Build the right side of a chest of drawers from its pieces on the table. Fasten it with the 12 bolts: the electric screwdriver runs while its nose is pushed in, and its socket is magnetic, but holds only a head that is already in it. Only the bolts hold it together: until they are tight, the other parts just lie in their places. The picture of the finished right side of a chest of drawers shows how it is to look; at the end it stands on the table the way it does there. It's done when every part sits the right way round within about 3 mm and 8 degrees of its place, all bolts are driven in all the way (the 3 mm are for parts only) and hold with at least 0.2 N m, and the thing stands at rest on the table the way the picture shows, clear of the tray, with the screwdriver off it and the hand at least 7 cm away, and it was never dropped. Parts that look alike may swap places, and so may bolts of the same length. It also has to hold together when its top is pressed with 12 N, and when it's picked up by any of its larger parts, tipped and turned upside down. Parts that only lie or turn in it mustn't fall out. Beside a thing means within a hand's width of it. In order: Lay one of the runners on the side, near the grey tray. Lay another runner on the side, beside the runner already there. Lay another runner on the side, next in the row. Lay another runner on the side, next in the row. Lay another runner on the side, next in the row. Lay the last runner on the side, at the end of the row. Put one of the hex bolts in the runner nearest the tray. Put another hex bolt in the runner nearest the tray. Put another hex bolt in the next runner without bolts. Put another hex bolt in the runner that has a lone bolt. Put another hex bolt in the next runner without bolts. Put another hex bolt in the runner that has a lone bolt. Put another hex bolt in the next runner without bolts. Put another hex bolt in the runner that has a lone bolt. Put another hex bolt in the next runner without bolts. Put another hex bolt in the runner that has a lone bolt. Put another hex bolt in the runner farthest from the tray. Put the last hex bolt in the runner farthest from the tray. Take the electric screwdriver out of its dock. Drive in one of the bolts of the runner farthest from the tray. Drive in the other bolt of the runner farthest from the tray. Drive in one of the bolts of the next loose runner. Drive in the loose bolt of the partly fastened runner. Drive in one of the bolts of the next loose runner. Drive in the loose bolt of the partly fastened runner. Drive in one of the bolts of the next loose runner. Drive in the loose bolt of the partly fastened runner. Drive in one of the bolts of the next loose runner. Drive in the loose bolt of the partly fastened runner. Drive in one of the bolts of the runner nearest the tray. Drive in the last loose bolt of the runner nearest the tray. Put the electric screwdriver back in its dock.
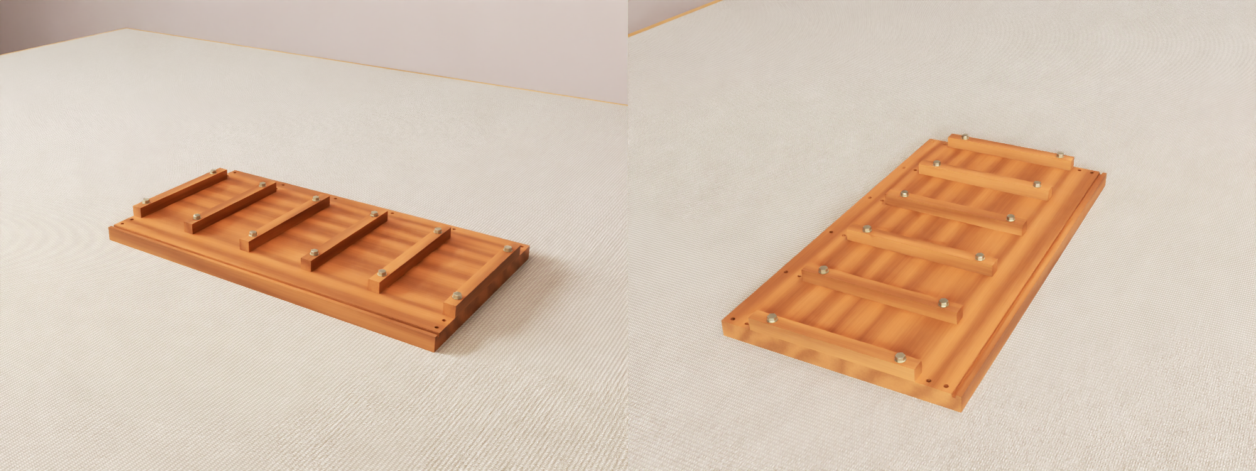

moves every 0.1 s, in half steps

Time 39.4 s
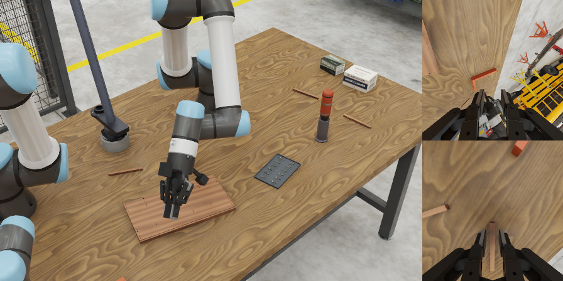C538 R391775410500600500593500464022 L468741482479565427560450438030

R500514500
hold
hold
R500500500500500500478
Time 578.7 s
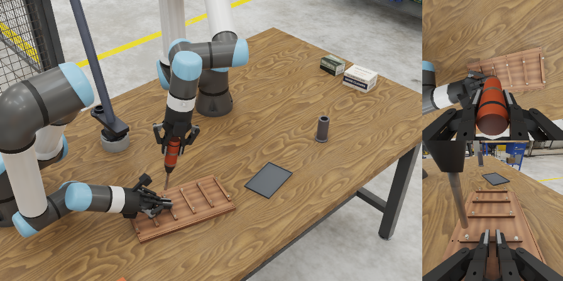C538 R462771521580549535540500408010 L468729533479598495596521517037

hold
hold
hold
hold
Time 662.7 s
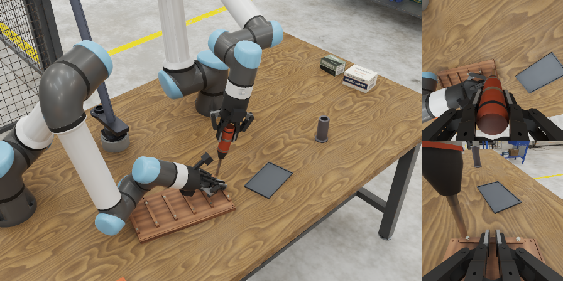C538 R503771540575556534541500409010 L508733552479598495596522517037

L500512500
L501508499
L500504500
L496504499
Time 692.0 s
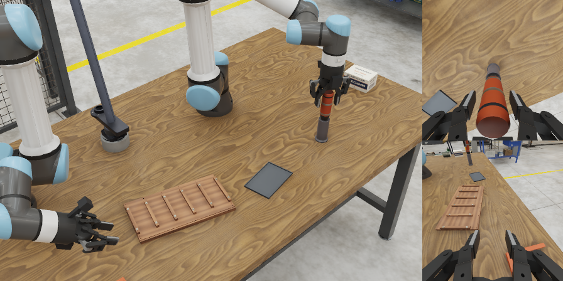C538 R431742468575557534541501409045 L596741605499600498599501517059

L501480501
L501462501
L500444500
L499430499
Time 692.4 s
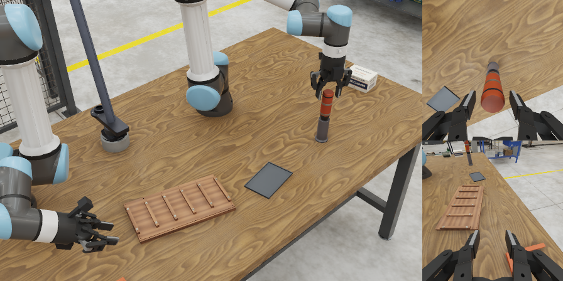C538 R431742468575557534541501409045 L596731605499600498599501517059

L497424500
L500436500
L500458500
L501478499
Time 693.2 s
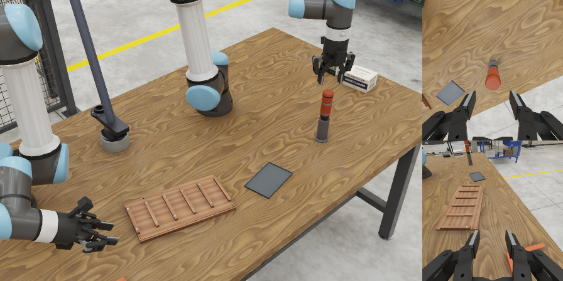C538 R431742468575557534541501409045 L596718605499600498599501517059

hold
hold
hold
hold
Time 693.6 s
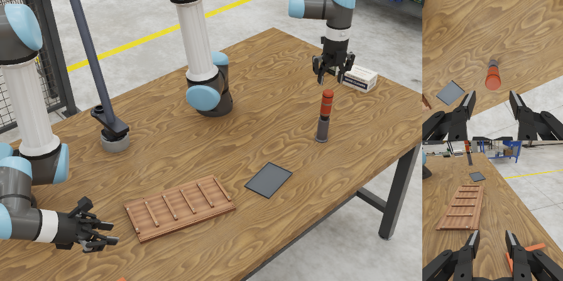C538 R431742468575557534541501409045 L596718605499600498599501517059

hold
hold
hold
hold
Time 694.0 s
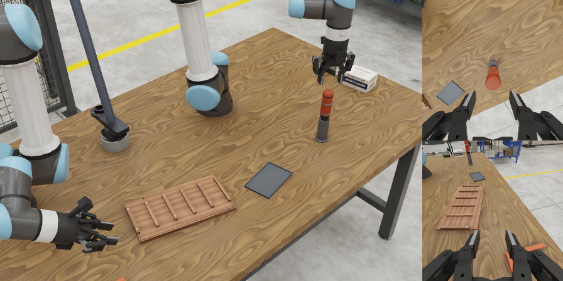C538 R431742468575557534541501409045 L596718605499600498599501517059

done
